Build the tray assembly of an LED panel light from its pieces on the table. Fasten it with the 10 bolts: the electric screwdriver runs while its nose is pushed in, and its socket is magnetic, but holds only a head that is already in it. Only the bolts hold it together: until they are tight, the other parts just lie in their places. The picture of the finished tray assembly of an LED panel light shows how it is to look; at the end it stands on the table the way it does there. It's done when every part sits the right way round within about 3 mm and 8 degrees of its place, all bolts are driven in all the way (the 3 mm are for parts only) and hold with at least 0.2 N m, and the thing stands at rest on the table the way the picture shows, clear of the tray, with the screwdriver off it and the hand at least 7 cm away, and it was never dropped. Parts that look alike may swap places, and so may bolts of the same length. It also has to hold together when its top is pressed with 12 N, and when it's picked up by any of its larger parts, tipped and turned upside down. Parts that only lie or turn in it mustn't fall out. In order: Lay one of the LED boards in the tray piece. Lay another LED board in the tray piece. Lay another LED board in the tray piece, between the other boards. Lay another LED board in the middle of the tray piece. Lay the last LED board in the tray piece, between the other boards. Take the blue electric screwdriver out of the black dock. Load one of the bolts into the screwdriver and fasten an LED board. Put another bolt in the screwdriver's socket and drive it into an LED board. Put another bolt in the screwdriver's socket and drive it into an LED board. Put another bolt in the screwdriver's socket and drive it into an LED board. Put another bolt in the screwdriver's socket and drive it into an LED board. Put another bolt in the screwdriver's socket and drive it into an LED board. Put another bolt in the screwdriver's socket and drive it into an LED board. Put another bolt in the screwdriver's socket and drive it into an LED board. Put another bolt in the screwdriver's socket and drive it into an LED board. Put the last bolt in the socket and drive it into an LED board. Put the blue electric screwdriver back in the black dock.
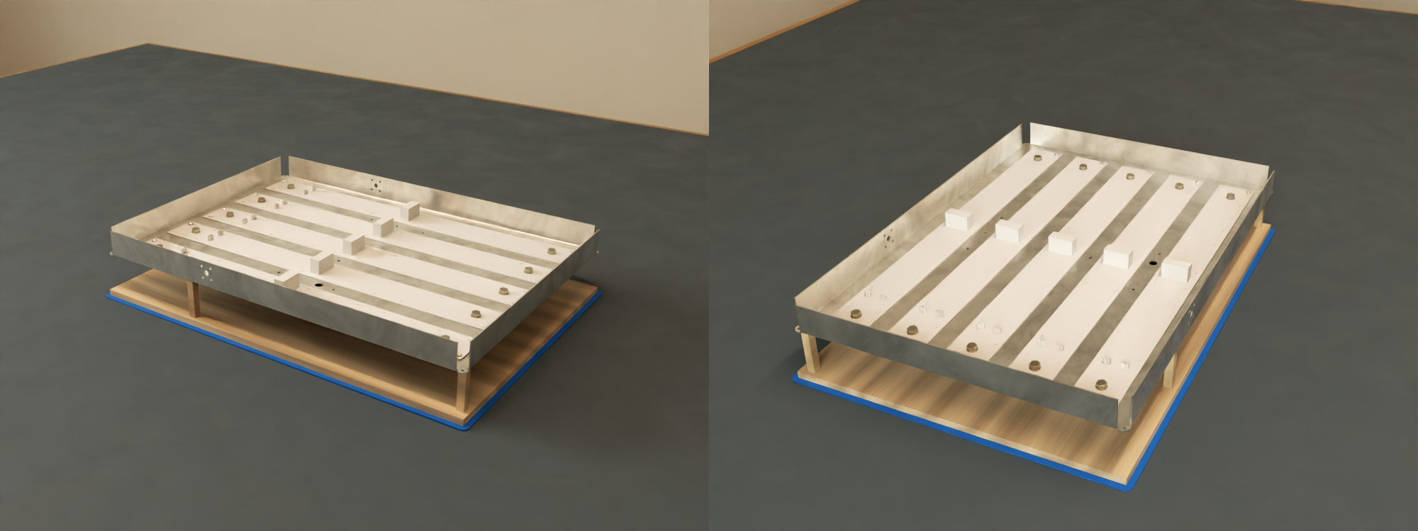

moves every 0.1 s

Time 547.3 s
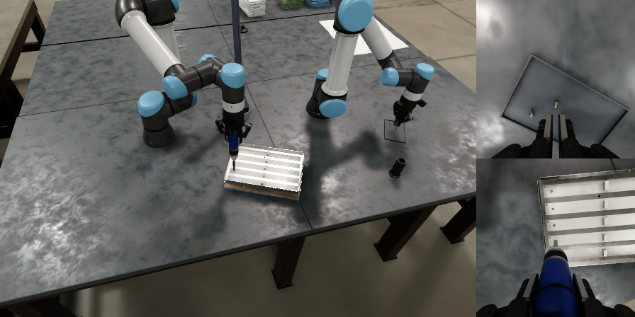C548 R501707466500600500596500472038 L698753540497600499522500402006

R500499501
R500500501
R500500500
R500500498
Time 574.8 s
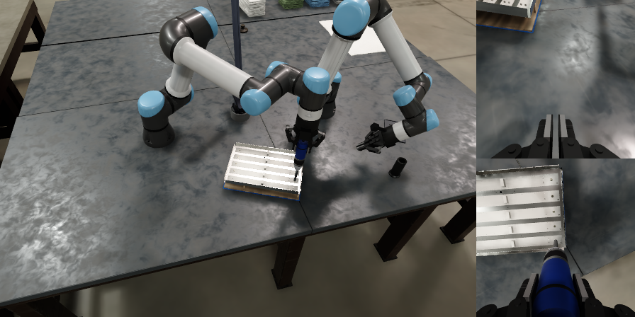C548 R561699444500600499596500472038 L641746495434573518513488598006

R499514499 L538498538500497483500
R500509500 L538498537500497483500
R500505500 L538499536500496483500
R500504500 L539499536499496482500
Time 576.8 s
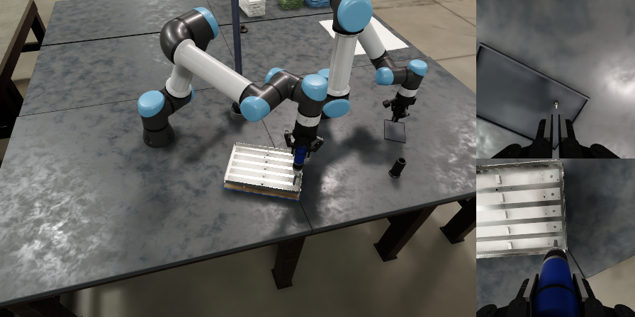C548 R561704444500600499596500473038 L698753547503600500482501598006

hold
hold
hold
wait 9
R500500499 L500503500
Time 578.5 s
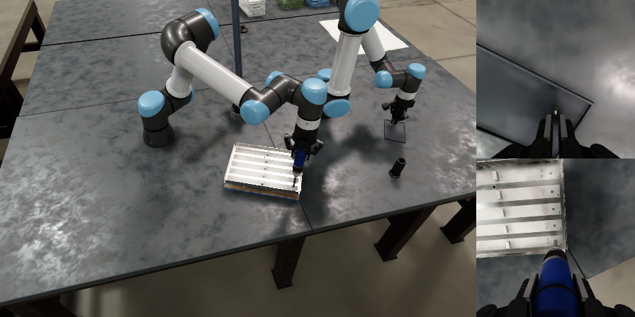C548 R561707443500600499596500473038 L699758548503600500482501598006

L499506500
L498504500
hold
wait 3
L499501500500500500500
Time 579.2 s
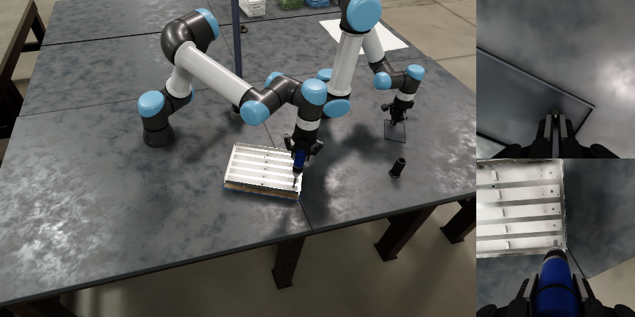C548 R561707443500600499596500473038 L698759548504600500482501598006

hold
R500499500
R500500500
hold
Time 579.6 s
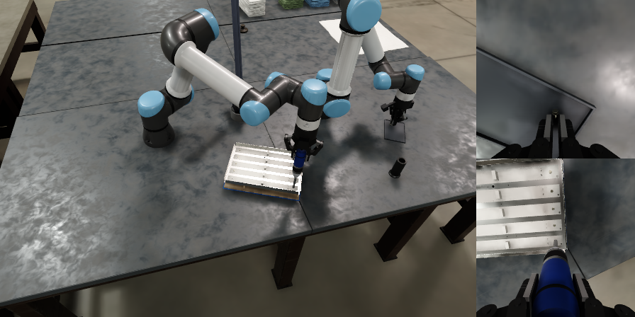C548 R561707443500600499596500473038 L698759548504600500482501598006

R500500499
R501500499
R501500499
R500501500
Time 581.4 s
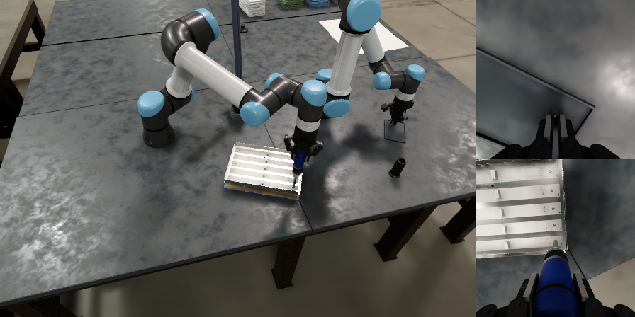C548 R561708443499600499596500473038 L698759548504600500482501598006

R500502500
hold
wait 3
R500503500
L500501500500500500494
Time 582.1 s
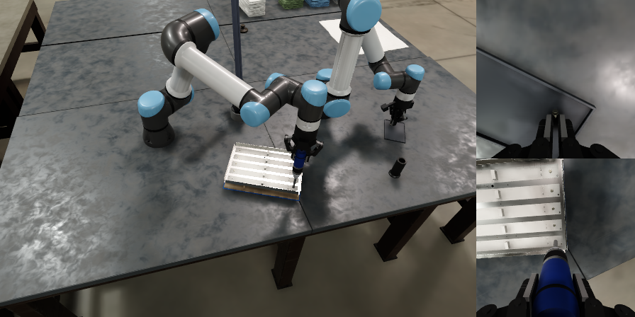C548 R561708443499600499596500473038 L698759548504600500482501598006

hold
hold
R500503500 L500496499
L500488499
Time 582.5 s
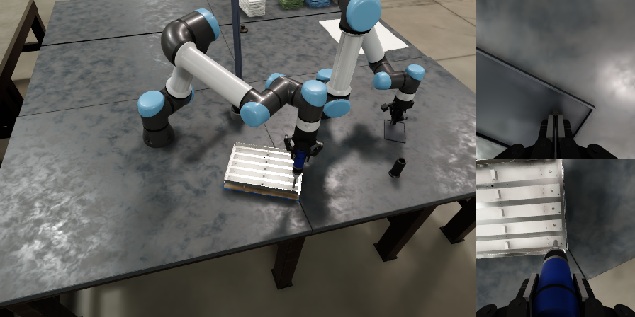C548 R561708443499600499596500473038 L698758548504600500482501598002

R500503500 L500483500
L500484501
L500489500
L500495500
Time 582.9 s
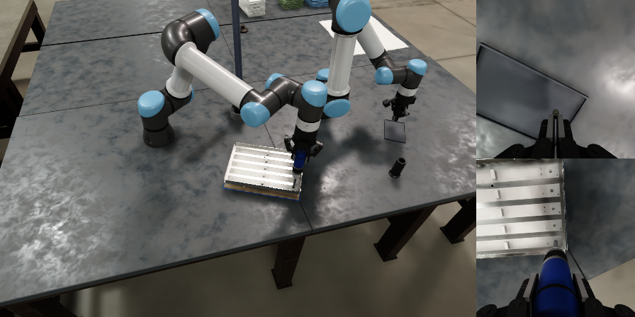C548 R561708443499600499596500473038 L698752548504600500482501598002

hold
R500503500
hold
hold
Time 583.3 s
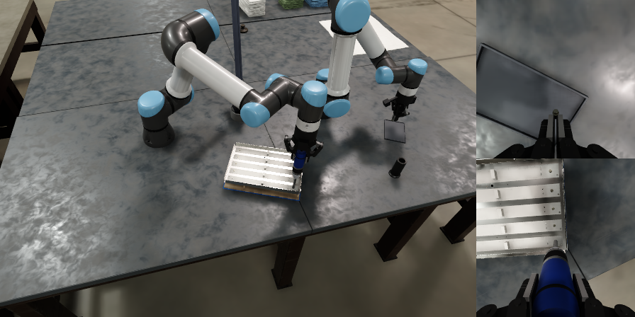C548 R561708443499600499596500473038 L698752548504600500482501598002

hold
hold
R500503500
hold
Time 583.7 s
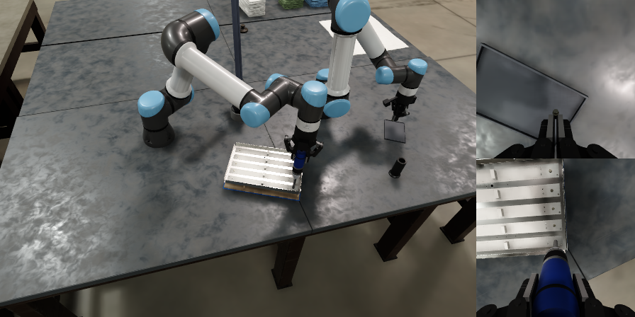C548 R561708443499600499596500473038 L698752548504600500482501598002

hold
hold
L500496500
R500503500 L501488500
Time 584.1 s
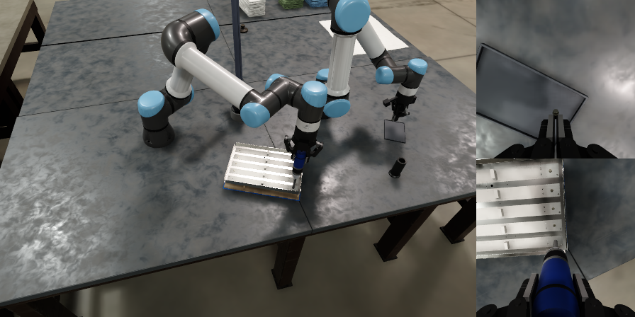C548 R561709443499600499596500473038 L698751548504600500482501598002

L499479499
L496469496501501502500
L488466488501502505500
L477473476502503510500
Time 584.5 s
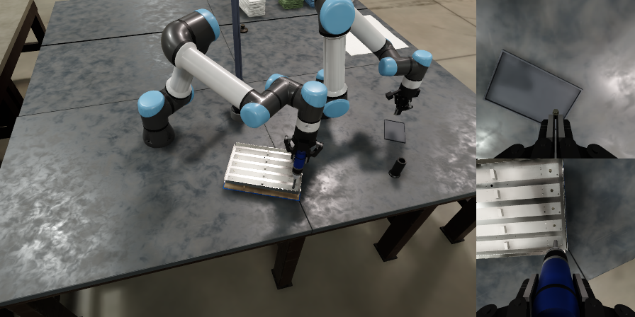C548 R561709443499600499596500473038 L696739545501600501483500599002

R500503500 L468486467503504513500
L463497463503505515500
L460504462503505517500
L460506463503505517500
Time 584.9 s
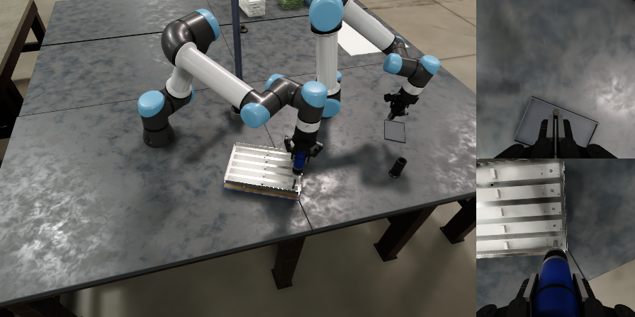C548 R561709443499600499596501473038 L680736530481598507491491599002

L461506462502505517500
L461507462501505517500
L461508460501505517500
L461508460501504517500
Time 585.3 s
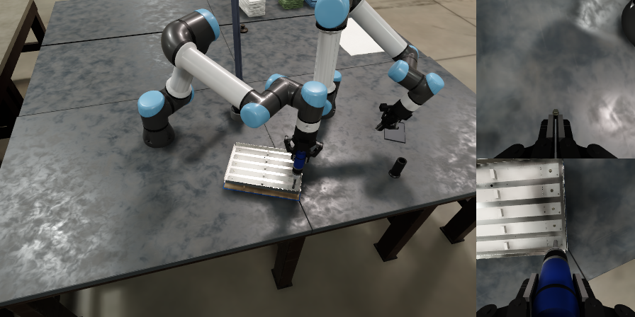C548 R561709443499600499596500473038 L663739514460591513502487599002

L461507461501504517500
L460506462500504517500
L459506462500504517500
L459506461500503517500
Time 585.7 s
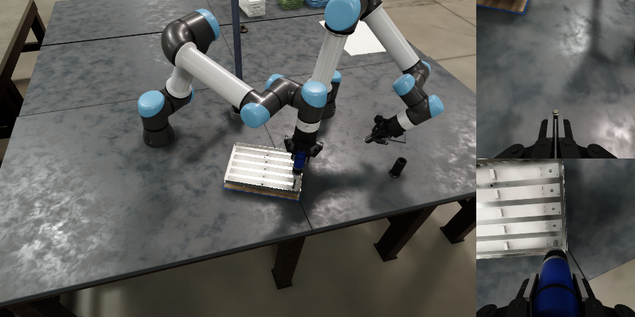C548 R561709443499600499596500473038 L648741499443580518511486598002

L460507460500503517500
L459507459500503518500
L459506460499502518500
L461506461499502518500
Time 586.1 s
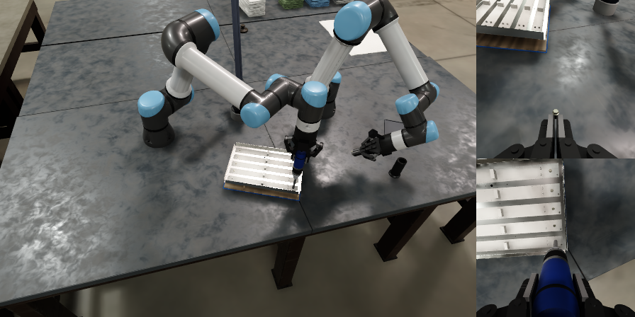C548 R561709443499600499596501473038 L628744480425562522520490597002

L461507460499502518500
L461507460499502517500
L465506464499501516500
L470506469500500514500
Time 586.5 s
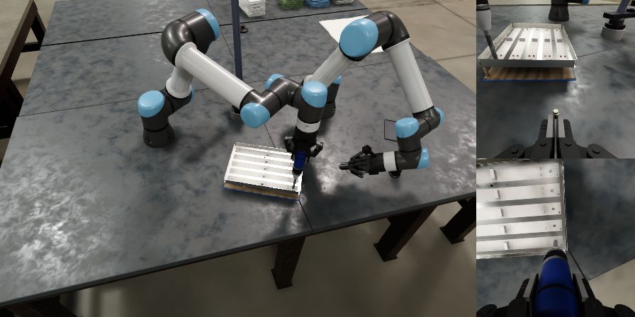C548 R561709443499600499596501473038 L612746463413543526527496596002

L477505477500500511500
L483503483499500508500
R500503500 L488502488499500506500
L492502492
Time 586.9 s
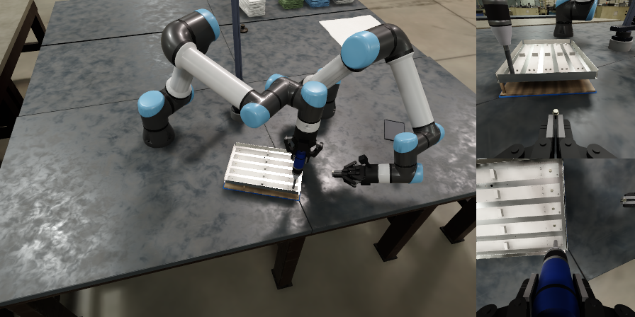C548 R561709443499600499596500473038 L604747455409532526528500596002

L495502495500499502500
hold
hold
hold
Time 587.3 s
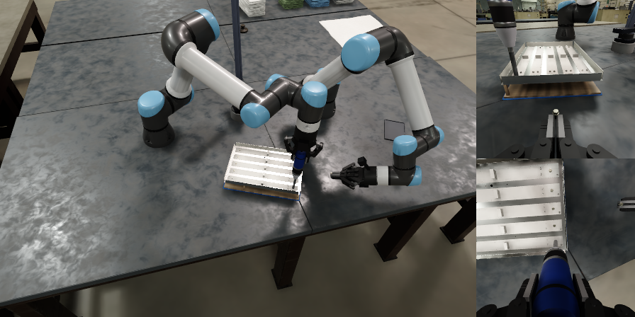C548 R561709443499600499596500473038 L603747454408530525527501596002

hold
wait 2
R500500500
R500498500
R500498500
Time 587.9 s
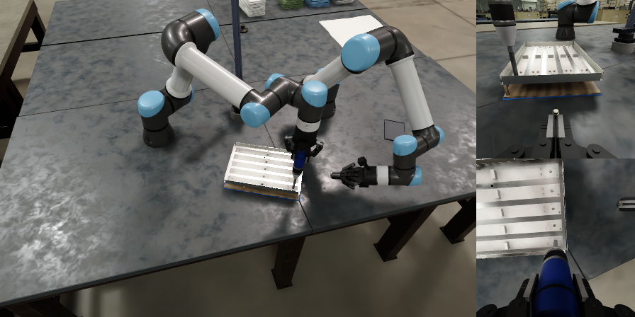C548 R561708443499600499596500473038 L603747454408530525527501596002

hold
hold
hold
hold
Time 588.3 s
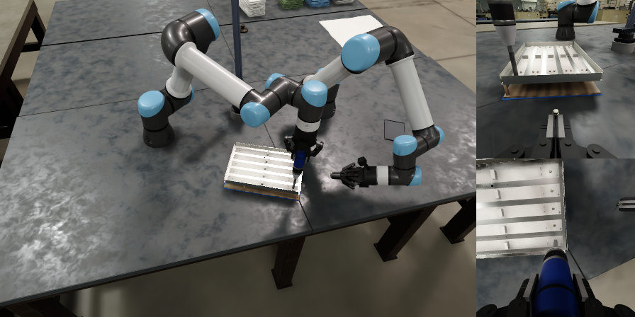C548 R561708443499600499596500473038 L603747454408530525527501596002

R500500500
R500502500
hold
R500503501
hold
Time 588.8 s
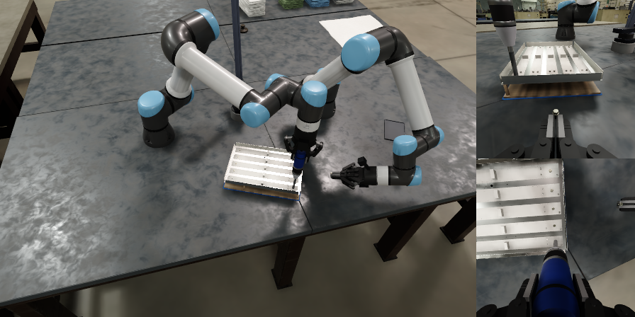C548 R561709443499600499596500473038 L603747454408530525527501596002

hold
hold
hold
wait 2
R500503500
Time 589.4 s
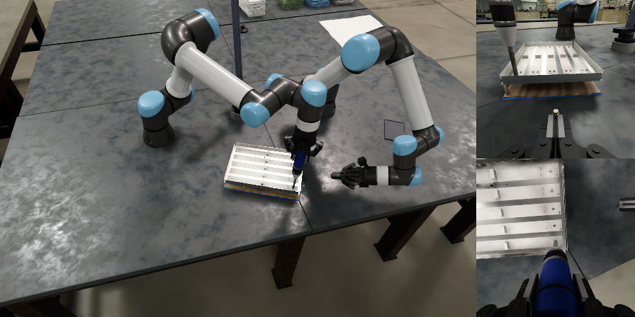C548 R561709443499600498596500473038 L603747454408530525527501596002

hold
R500500500
R500494500
R500487500
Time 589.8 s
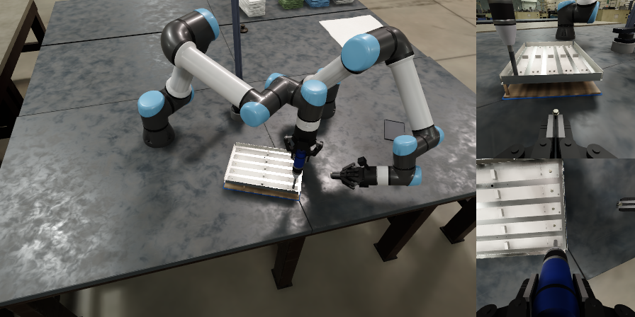C548 R561708443499600499596500473038 L603748454408530525527500596002

R500477500
R501468500500501500500
R504464501500504500500
R511466503500509500500
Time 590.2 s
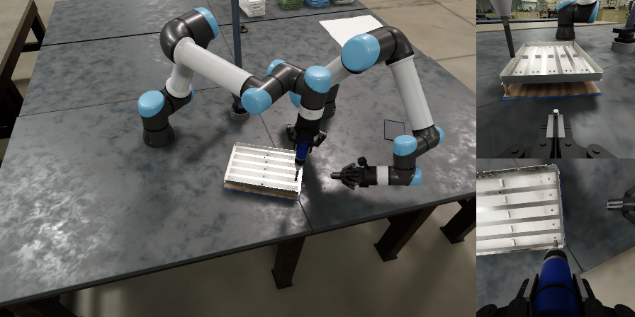C548 R562694443500600499595500468038 L603747454408530525527500596002

R520478506500515500500
R528490508500520500500
R535495510500524500500
R537496511500527499500
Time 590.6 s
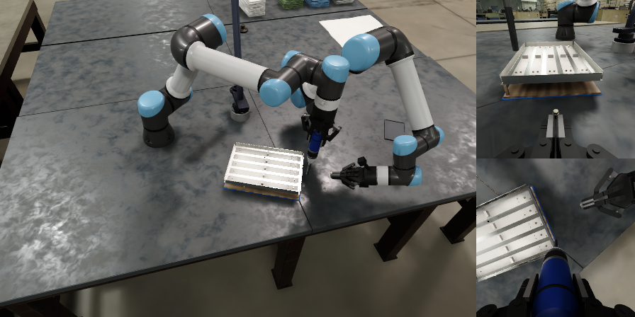C548 R573690446499600499583500444038 L603747454408531525527500596002

R537497512500527499500
R536497511500526500500
R536497512501527500500
R533497512500526500500
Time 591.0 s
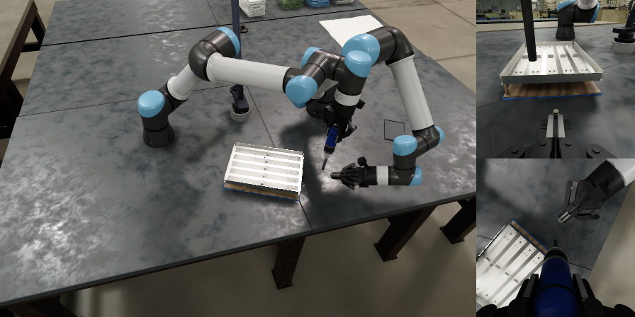C548 R590689452498600499549500413038 L603747454408531525527500596002

R529497510500523499500
R524501508500518499500
R517507505500513500500
R510511503500508500500
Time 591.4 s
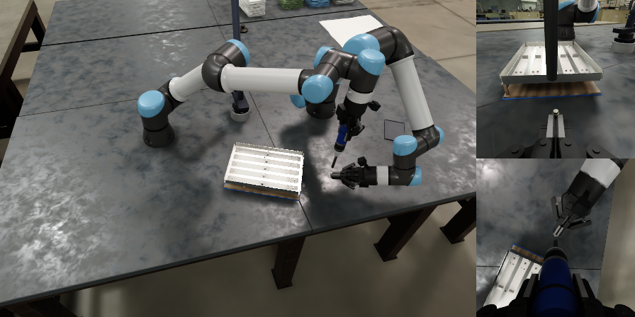C548 R599690455498600499527499404038 L603747454408530525527500596002

R504511502
R501508501
R500505499
R500503499
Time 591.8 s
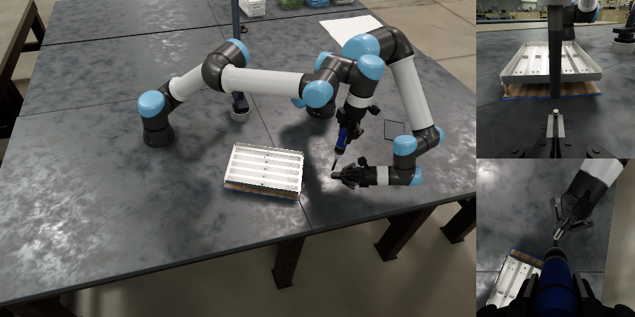C548 R600694455498600499525500403038 L603747454408530525527501596002

hold
hold
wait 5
R499500500
R499504500
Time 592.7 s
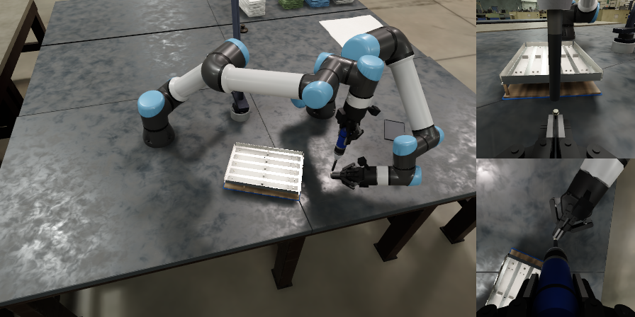C548 R600695455498600499525499403038 L603748454408530525527500596002

R500507501
R500508501
R500505501
R500504500500501500500
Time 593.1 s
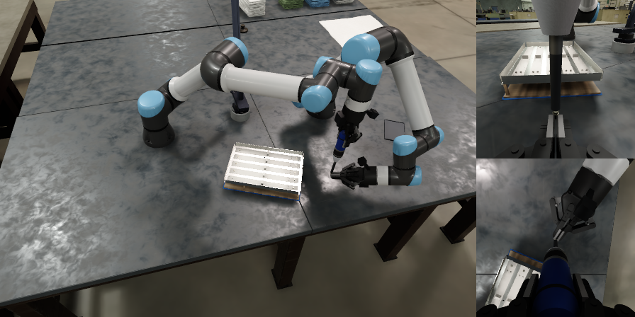C548 R600698456498600499525500403038 L603748454408530525527500596002

R500502500
hold
hold
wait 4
R500499500500499500500
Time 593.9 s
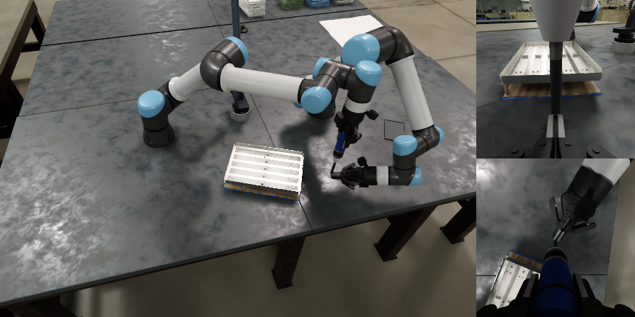C548 R600699456498600499524499403038 L603748454408530525527501596002

R500500500500496500500
R500500500500491500500
R499499500500482500500
R499499500500475500500
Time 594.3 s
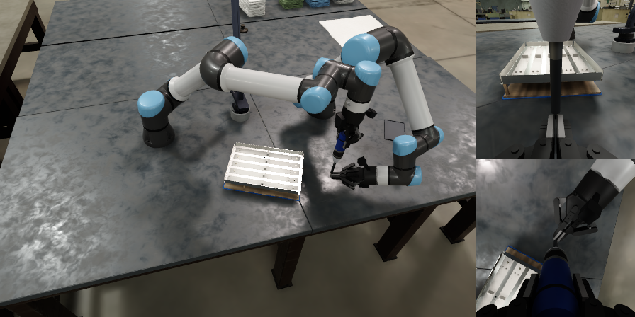C548 R600700456498600499534500406038 L603748454408531525527500596002

R499499500500472500500
R499500500500471500500
R499499500500470500500
R499499500500471500500
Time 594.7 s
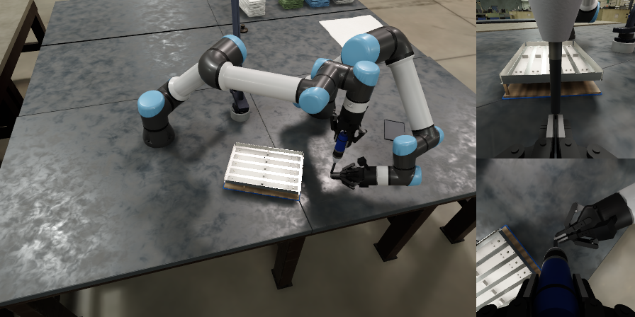C548 R600700455499600499574500433038 L603748454408531525527500596002

R499499500500470500500
R499499500500471500500
R500499500500481500500
R500500500
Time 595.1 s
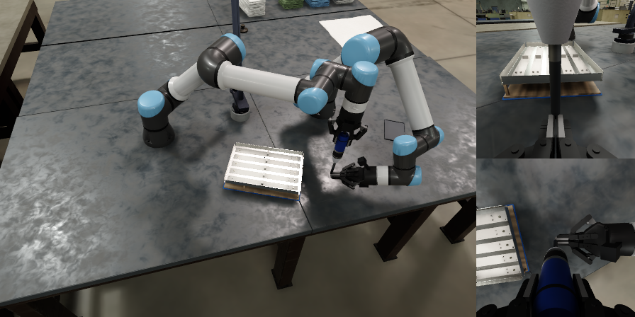C548 R600700455500600499594499466038 L603747454408530525527500596002

R500500500500502501500
R500499500500508501500
R500499500500507500500
hold
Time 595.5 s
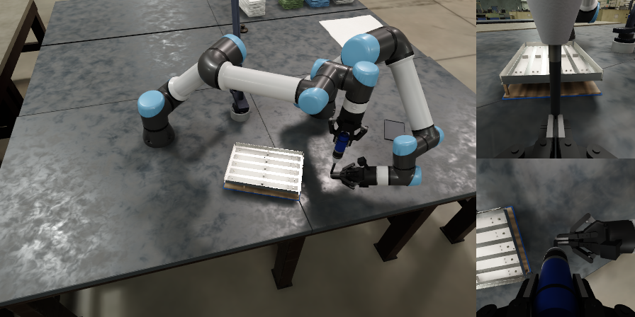C548 R600700455500600499592500461038 L603748454408530525527500596002

hold
hold
hold
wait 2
L500500500500500500514
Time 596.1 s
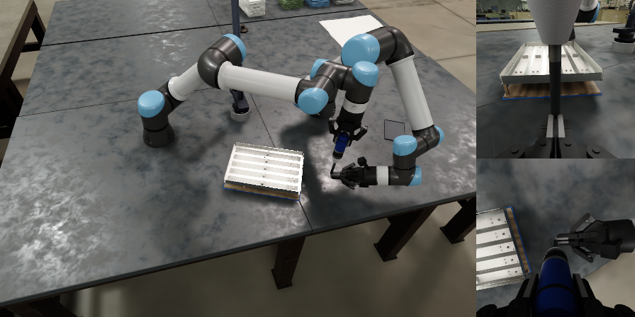C548 R600700455500600499592500460038 L603748454408530525527500596003

hold
L500500500500500500491
R500496500
R500494500
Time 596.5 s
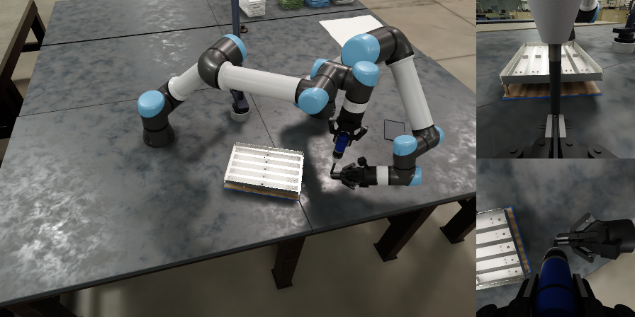C548 R600699455500600499592500460038 L603748454408531525527500596006

R500492500
R499491500
R500490500
R500489500
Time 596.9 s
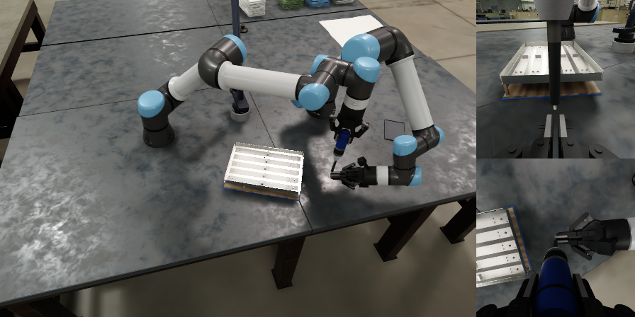C548 R600696455500600499592500460038 L603748454408530525527500596005

R500491501
R500493500
R500497500
hold
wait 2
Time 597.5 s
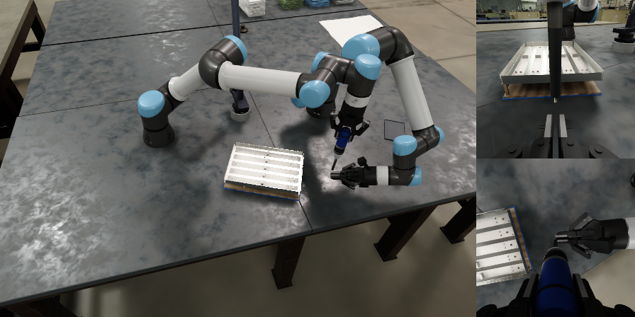C548 R600694455500600499592500460038 L603748454408530525527500596005

hold
hold
hold
hold
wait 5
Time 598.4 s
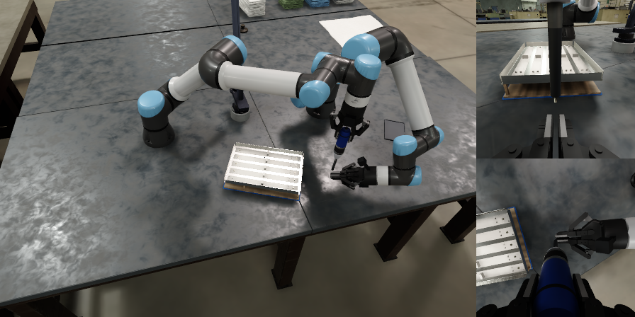C548 R600694455500600499592500460038 L603748454408530525527500596005

R499498500 L502500499500500500508
R496494500 L508500497
R492491500 L517499495500500500540
R483492500 L526495492501501501540
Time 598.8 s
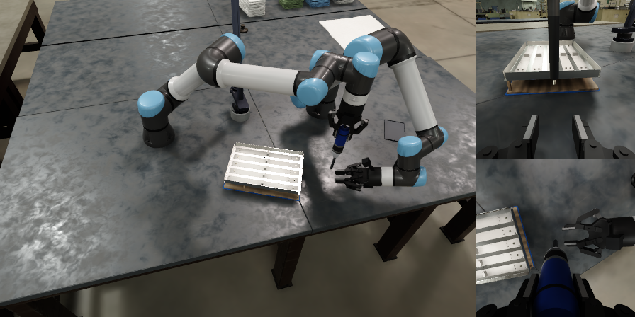C548 R598692455500600499592500460038 L607747453408531525527500596037

R473497500500499500500 L531488489501501502525
R463498500500498500500 L527475488501500503500
R455498501 L521462487501500505500
R449498502500498500500 L515452487501500506500
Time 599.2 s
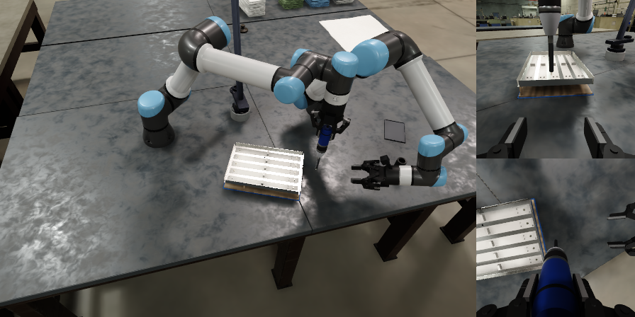C548 R580692456500600499592499462038 L619735447407526526527500596062

R447499502500498501500 L512449487502500507500
R446497500500498501500 L511447486502500507500
R448497499500498501500 L511449486502500507500
R448496500500498501500 L509452487502501507500
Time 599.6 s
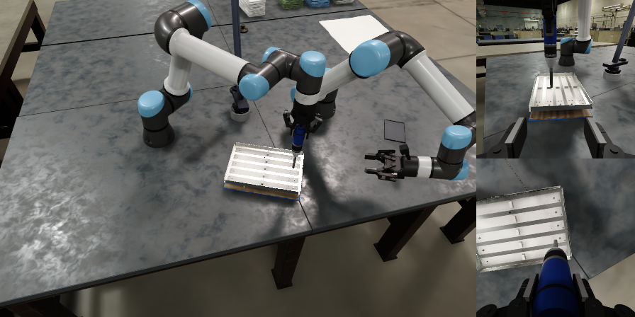C548 R560692456500600499594499465038 L623715442405519526527500596062

R449497502500498501500 L507461490502501507500
R450497502 L505470493502500506500
R449497501500498501500 L504478495
R449496500500498501500 L502489497
